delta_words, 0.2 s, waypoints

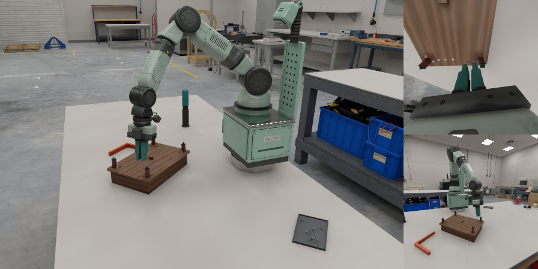R -220 521 1068, -6 99 -14, 95 1 -32, 10. Camera 659, 0 37 93, 100 -1 0

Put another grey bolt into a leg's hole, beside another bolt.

R right 36 up 4 near 28 tipaway 6 ccw 10 tipright 2
